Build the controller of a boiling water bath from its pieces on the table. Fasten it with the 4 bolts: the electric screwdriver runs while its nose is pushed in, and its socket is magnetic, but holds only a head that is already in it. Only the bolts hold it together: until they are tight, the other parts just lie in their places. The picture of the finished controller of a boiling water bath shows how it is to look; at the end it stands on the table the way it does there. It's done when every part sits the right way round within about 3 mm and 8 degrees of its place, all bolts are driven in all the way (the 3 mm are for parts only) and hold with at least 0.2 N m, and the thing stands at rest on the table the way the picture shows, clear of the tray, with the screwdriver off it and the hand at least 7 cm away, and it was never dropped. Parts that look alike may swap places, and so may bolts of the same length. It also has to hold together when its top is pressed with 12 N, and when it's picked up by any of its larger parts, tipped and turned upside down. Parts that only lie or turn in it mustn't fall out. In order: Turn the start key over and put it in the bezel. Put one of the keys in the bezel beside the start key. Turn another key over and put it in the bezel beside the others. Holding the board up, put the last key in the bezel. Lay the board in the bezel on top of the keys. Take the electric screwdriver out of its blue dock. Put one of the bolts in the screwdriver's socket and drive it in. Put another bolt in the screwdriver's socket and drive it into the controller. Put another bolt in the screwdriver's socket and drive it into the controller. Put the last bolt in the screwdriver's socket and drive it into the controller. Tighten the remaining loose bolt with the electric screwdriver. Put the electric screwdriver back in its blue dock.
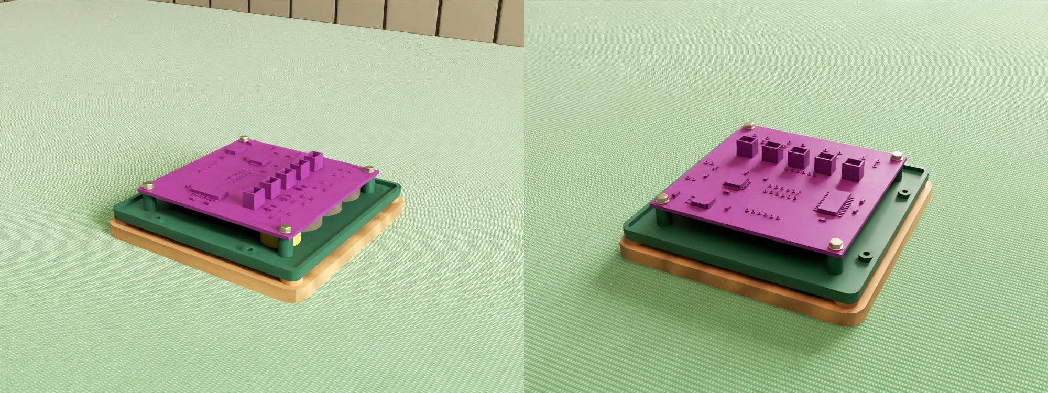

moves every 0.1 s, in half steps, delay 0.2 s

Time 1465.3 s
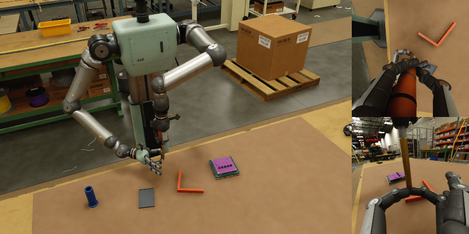C537 R469770522597503474474501403000t500492628i523581644m500505631r477582643e349712569 L469737522495600505539507408022t500518645i523508641m500478647r477507642e534641550

Ri500498501r500497501 L500498502500498500500r500500501
Ri500497501 L500496504500474500500
Rr500498501 L502498504500464500500i500499501
L502498504500462500500
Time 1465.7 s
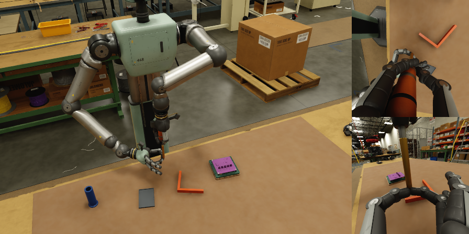C537 R469770522597503474474501403000t500492628i523580644m500505630r477579644e349712569 L469737522495600505544507410022t500518645i523508641m500478647r477506642e535641550

L502498504500462500500
Rr500499500 L500498504498462500500r500500499
L501498506500462500500i500501500
L503498506500462500500i500502499
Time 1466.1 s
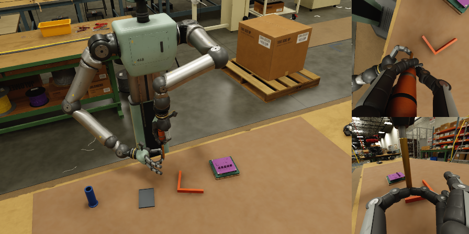C537 R469770522597504474474501403000t500492628i523578645m500505631r477578645e349712569 L470737522494600503568506427022t500518645i523508642m500478647r477506642e537644550

L502496504500462500500i500502498
L500498504500466500500
L500498504500490500500i500501500
L500498504500514500500i500499501
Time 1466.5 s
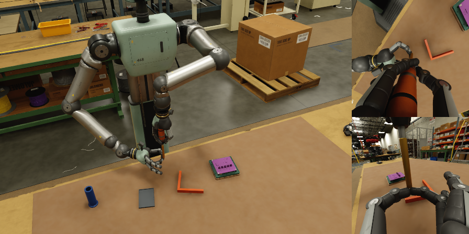C537 R469770522597503474474501403000t500492628i523578645m500505630r477577645e349712569 L470737523493600501584506446022t500518645i523509642m500478647r477507641e538646551

L500498502500520500500r500500501
L500498502500516500500
hold
hold
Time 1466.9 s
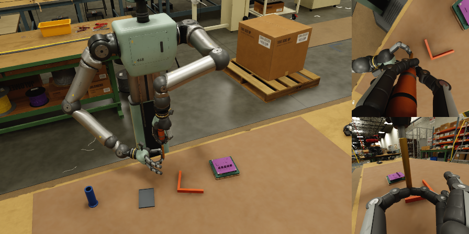C537 R469770522597504474474501403000t500492628i523578645m500505630r477578645e349712569 L469737523493600502582506443022t500518645i523508642m500478647r477506642e538646551

Lr500500499
hold
Le507572509
hold
Lr500500501
Li500499501
hold
hold
Lr500500499
hold
hold
hold
Lr500500501
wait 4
Lr500500499
hold
hold
hold
Li500499500
Lr500500501
hold
hold
Li500503498
hold
hold
Li500501500r500500499
Li500500501
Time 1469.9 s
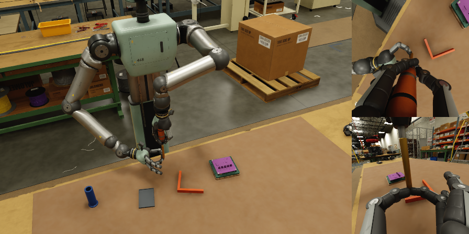C537 R469770522597503474474501403000t500492628i523578645m500505630r477578645e349712569 L469737523493600502581506442022t500518645i523509641m500478647r477507642e538646551

hold
hold
hold
Li500500499
hold
Lr500500501
Li500499501
hold
hold
hold
Lr500500499
hold
hold
hold
Lr500500501
Rt500507494
hold
hold
Lr500500499
hold
Li500499500
hold
hold
Lr500500501
Li500503498r500499501
hold
hold
Li500501500r500501500
Li500500501
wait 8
Li500499500
hold
hold
hold
hold
Lr500500499
hold
hold
hold
Li500499501
Lr500500501
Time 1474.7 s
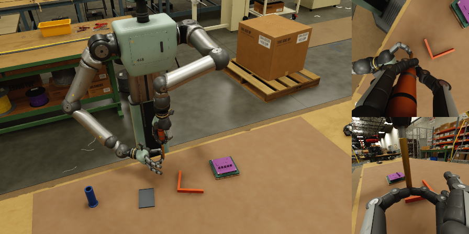C537 R469770522597503474474501403000t500492628i523578645m500505630r477578645e349712569 L469737523493600502581506442022t500518645i523508642m500478647r477507641e538646551

hold
hold
Lt500482493i500503498
hold
Lr500500499
Lt500481492i500500499
Li500499500
Li500499501
hold
hold
hold
hold
Lr500499501
hold
hold
Li500499501r500501500
hold
hold
Li500503498r500499500
hold
hold
Li500500499r500501500
Li500499501
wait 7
Rt500506496m500494497 Li500499500
Rt500504496m500496498
Rt500504497m500497499
Rt500503497i500501500m500498499r500501500
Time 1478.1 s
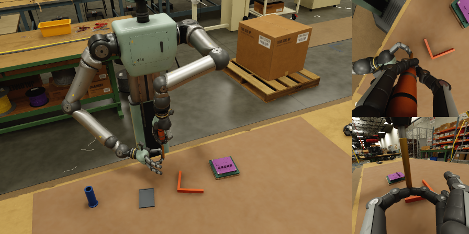C537 R469770522597503474474501403000t500492628i523578645m500505630r477578645e349712569 L469737523494600502581506442022t500518645i523508642m500478647r477507642e538646551

Rt500502498i500503499r500503499 Li500502499
Ri500505498m500499499r500505498
Ri500506497m500499500r500506497
Ri500507496r500507496
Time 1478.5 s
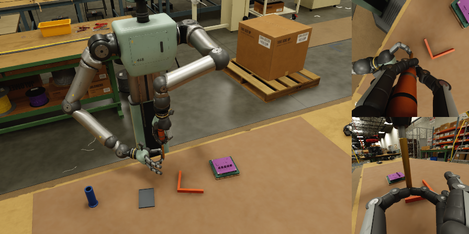C537 R469770522597503474474501403000t500492628i523579644m500505630r477579645e349712569 L469737523494600502581506442022t500518645i523507642m500478647r477507642e538646551

Rt500501499i500506497r500507496
Ri500505497r500506497 L502494502e502492500
Rt500502499i500504498r500504498e502502498 L502492502e500484500
Ri500503498m500498499r500503498 L500488504500502502500i500500499e500478500
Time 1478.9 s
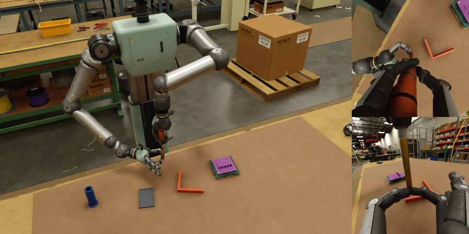C537 R469770522597503474474501403000t500492628i523587641m500506631r477586641e349712569 L469737523494600502581506442022t500518645i523508642m500478647r477507642e538646551

Re510494499 L498486502498506502500i500499500r500500499e498472498
Ri500501499 L502488504500516500500e492466499
Ri500501499r500501499e498508496 L500484500500526500500e488462497
Rt500501500i500501499m500498498 L495482494500534500500
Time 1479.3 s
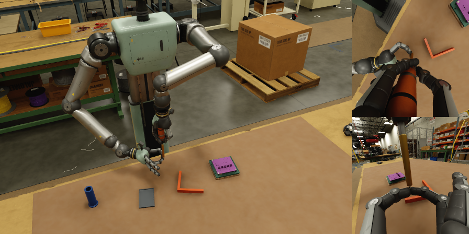C537 R469769522597503474474501403000t500492628i523591638m500506631r477591638e350711569 L469736523493600502580507441022t500518645i523508641m500478647r477507642e537641551

Ri500501499 L492488497500536500500i500502499
L494494499500534500500
Rm500498499r500501500 L496494496500528502500
Ri500501500 L498496500500516502500i500501500
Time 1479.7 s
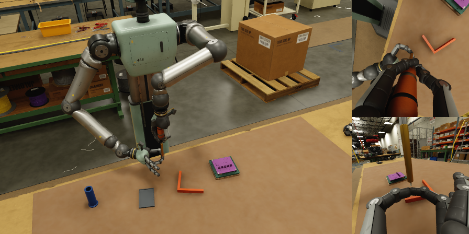C537 R469770522597504474474501403000t500493628i523592637m500505630r477592637e349712569 L468734522494600503564506423022t500518645i523508641m500478647r477507641e534635550

Li500500501
Rr500501499
Rr500502498
Rr500501499 Li500501499
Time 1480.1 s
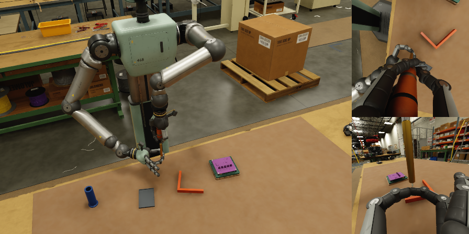C537 R469770522597504474474501403000t500493628i523593637m500505630r477593637e349712569 L468733521494600505552507415022t500518645i523509642m500478647r477507641e533634550

Ri500500499r500499500
hold
Ri500500499 Li500499500
hold
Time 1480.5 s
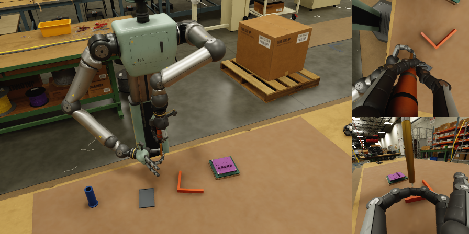C537 R469770522597504474474501403000t500493628i523593637m500505630r477594636e349712569 L468733521494600504553507415022t500518645i523509642m500478647r477507641e533634550

Lr500499501
hold
Ri500500501
hold
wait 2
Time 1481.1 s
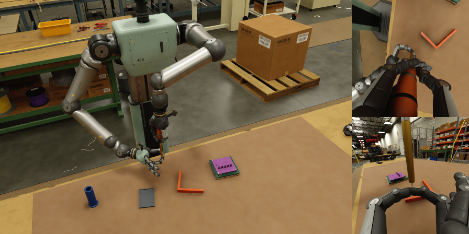C537 R469770522597504474474501403000t500493628i523593636m500505630r477592637e349712569 L468733521494600504553507415022t500518645i523508642m500478647r477507642e533634550

hold
hold
hold
Li500499501
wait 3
Li500502498
hold
hold
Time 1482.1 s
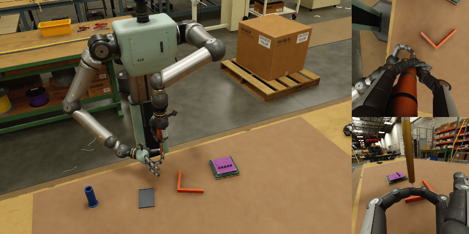C537 R469770522597504474474501403000t500493628i523593637m500505630r477592637e349712569 L468733521494600504553507415022t500518645i523507642m500478647r477507642e533634550

Li500500501
Li500499501
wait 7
Li500499501
hold
hold
hold
Li500502498
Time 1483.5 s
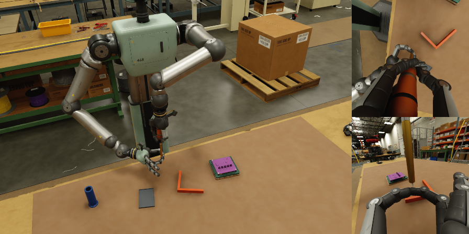C537 R469770522597504474474501403000t500493628i523593637m500505630r477592637e349712569 L468733521494600504553507415022t500518645i523508642m500478647r477507642e533634550

hold
hold
Li500500501
Lt500480491i500499501
hold
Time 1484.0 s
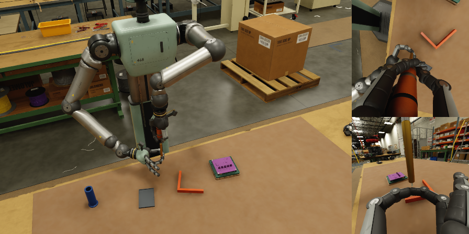C537 R469770522597504474474501403000t500493628i523593637m500505630r477592637e349712569 L468733521494600504553507415022t500518645i523509641m500478647r477507642e533634550

hold
hold
hold
hold
hold
hold
hold
Li500499501
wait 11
Li500499500
hold
Lt500481492i500503498
R490498505 L506490503i500503498
R475498509 L517480506
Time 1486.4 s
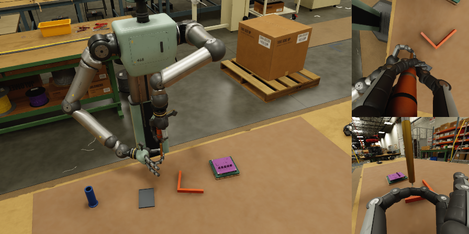C537 R469770522597504474474501403000t500493628i523593637m500505630r477592637e349712569 L468733521494600504553507415022t500518645i523507643m500478647r477507642e533634550

R463490512t500498501i500501499m500501500r500502499 L539482512i500501499
R461478514t500490503i500505496m500510501r500505497 L569496521e555488522
R475468511t500484501i500509493m500518500r500508494 L587506527i500499501
R492468505t500482501i500509493m500519500r500508494 L597508526500500500500
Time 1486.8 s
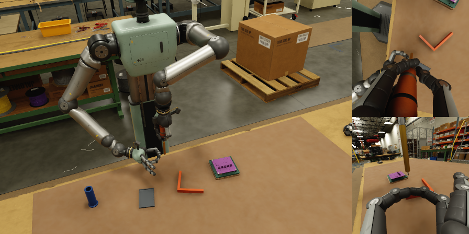C537 R463769524597504474474501403000t500492628i523593637m500506630r477594636e345710570 L473731522494600504553507415022t500518645i523509641m500478647r477507642e537633551

R500476502 L599510526
R500488502t500492501 L597510526
L597508526
Rt500498500 L600508528e564496555
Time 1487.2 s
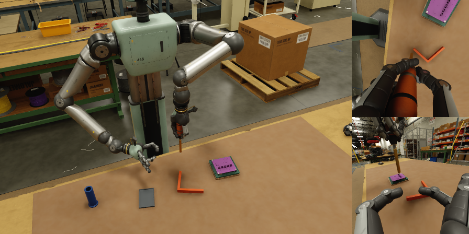C537 R461763524597504474474501403032t500475629i523603629m500525631r477603629e341705571 L494733528494600504553507415022t500518645i523508642m500478647r477507642e554632559

Rt500499499 L598508532502500498500
L600508532
L599508526
L599512524
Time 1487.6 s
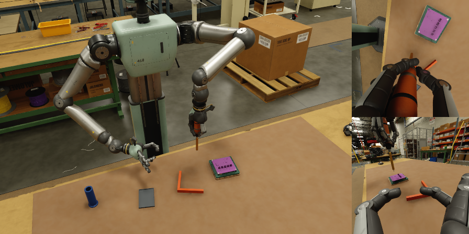C537 R461763524597504474474501403036t500472629i523603629m500526631r477603629e340706570 L516736534494600505553507415022t500518645i523508642m500478647r477507642e569632571

L597512524i500499500e542500558
L593510526
L594512528
L588516529i500502499
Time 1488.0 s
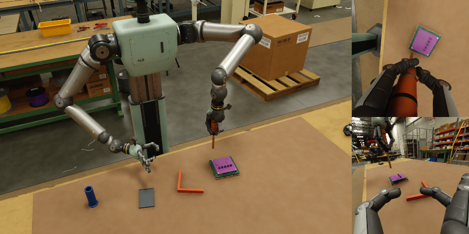C537 R461763524597504474474501403036t500472629i523603629m500526631r477603629e340706570 L535739538494600505553507415022t500518645i523508642m500478647r477507642e580633585

L573520522
L550528515e508508515
L531534509
L517538506
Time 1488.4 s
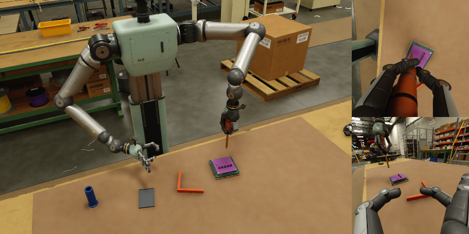C537 R461763524597504474474501403036t500472629i523603629m500526631r477603629e340706570 L555744544494600505553507415022t500518645i523509641m500478647r477507642e587635597

L509540505i500499500
L502538504
L498536502500500500500
L498528502i500501500
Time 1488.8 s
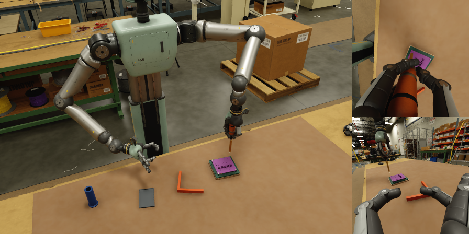C537 R461763524597504474474501403036t500472629i523603629m500526631r477603629e340706570 L559753545495600506553508415022t500518645i523509641m500478647r477507642e587638597

L498516502
L498506502
hold
hold
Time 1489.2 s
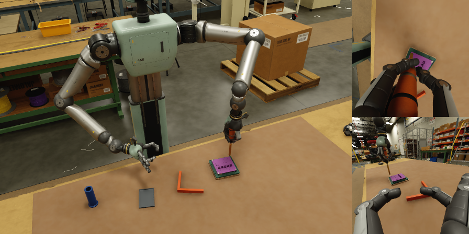C537 R461763524597504474474501403036t500472629i523603629m500526631r477603629e340706570 L559759545494600506553508415022t500518645i523509641m500478647r477507642e586642595

hold
hold
hold
hold
L498496502
hold
hold
hold
Li500499500
hold
hold
hold
Li500501500
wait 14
Li500499500
hold
hold
hold
Li500501500r500499501
hold
hold
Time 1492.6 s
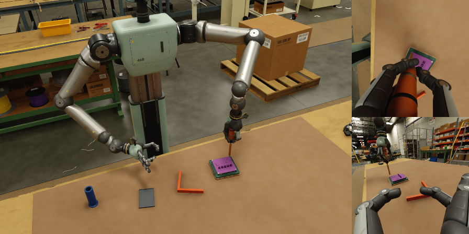C537 R461763524597504474474501403036t500472629i523603629m500526631r477603629e340706570 L559759545495600506553508415022t500518645i523508641m500478647r477506642e586642595

Li500501499
L498498502r500501500
L496502502
L496504502498500500500i500500501
Li500499501
hold
Lr500500499
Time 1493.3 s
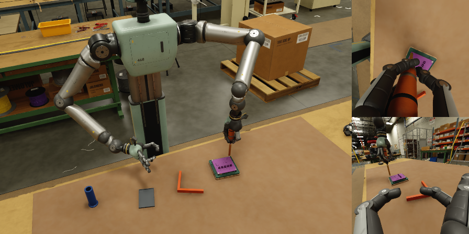C537 R461763524597504474474501403036t500472629i523603629m500526631r477603629e340706570 L558759545494600505553507415022t500518645i523509641m500478647r477506643e586643595

hold
hold
hold
hold
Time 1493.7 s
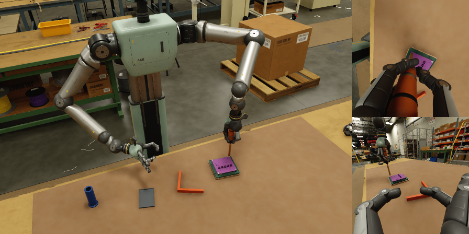C537 R461763524597504474474501403036t500472629i523603629m500526631r477603629e340706570 L558760545494600505553507415022t500518645i523508642m500478647r477507642e586643595

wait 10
Li500499501
Lr500499501
hold
hold
Li500502498
hold
Lr500501500
Li500500501r500501499
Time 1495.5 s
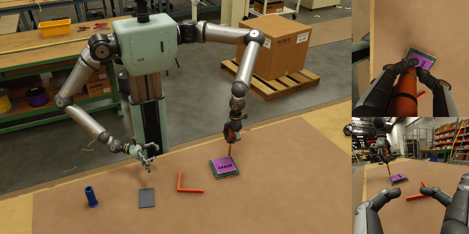C537 R461763524597504474474501403036t500472629i523603629m500526631r477603629e340706570 L558760545494600505553507415022t500518645i523508642m500478647r477506642e586643596

Li500499501
hold
hold
hold
hold
